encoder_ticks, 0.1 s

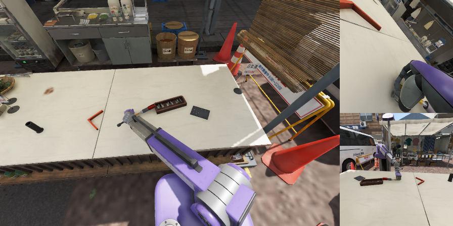R joints -39 69 176 -32 -31 36, 650 432 756, 14 -6 -99, 91 39 11, 0, tips 18 43 103, 20 54 102, 7 33 75, -8 29 67, -17 31 59. Torso joints 683. Base. Head -5 54. Camera 29 166 1653, 59 -5 -81, -9 -100 0
1603,2829,176,1686,1697,2454,0,18,43,103,20,54,102,7,33,75,-8,29,67,-17,31,59,683,0,0,2048,1991,2662

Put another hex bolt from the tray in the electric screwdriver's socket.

1596,2837,184,1680,1647,2449,0,18,45,102,20,51,101,7,33,75,-8,29,65,-16,31,61,683,0,0,2048,1990,2662
